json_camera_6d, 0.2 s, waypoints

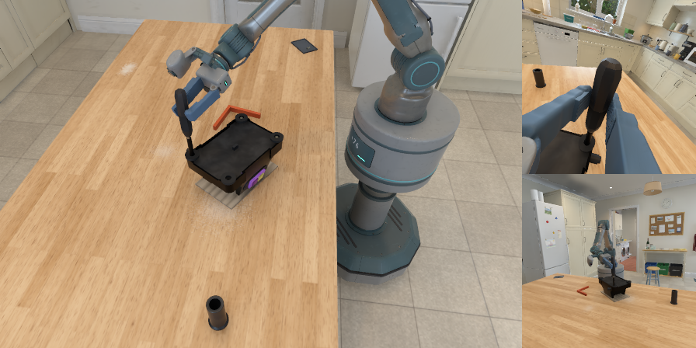R -209 -163 918, -57 78 -25, -79 -45 41, 28. Base. Camera 858, 0 -67 -74
{"arm": {"position": [-0.209, -0.163, 0.918], "rotation": [-0.207, -0.431, -0.878, -0.794, -0.450, 0.408], "gripper": 0.028}, "base": [0.000, 0.000, 0.000]}

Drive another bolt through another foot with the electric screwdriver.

{"arm": {"position": [-0.209, -0.162, 0.919], "rotation": [-0.210, -0.430, -0.878, -0.793, -0.450, 0.410], "gripper": 0.015}, "base": [0.000, 0.001, 0.000]}
